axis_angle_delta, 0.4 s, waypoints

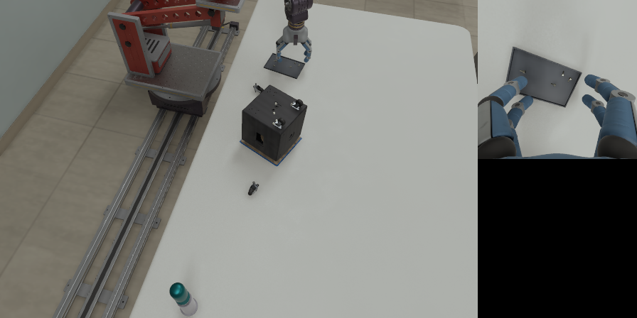R 687 -351 58, 5 8 -100, 98 21 6, 90, tips 19 -55 147, 18 51 147, -18 50 147, -18 -51 147. Base. Camera 778 -1470 1001, -15 52 -84, 96 27 0

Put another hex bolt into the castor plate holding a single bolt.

position: 0.8 0.1 -0.4; rotation: 0.13 -0.01 -0.99 30.6; gripper: 6.2; thumb: 0.0 1.2 -0.2; index: 0.0 -1.8 -1.5; middle: 0.0 -1.8 -1.6; ring: 0.0 1.9 -1.6
base: 0.0 0.0 0.0
